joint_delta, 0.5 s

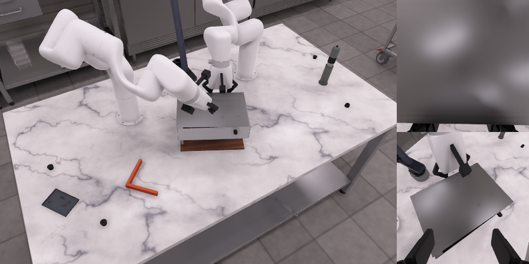R joints 90 -36 -67 128 2 69 -92, 397 -137 267, -29 49 -82, 86 50 0, 89. L joints -6 -48 69 155 56 47 -7, 258 36 126, 20 -11 -97, -45 -89 1, 63. Camera 1110 -552 1049, -58 33 -75, 49 87 0

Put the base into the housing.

L490500506495494502512490
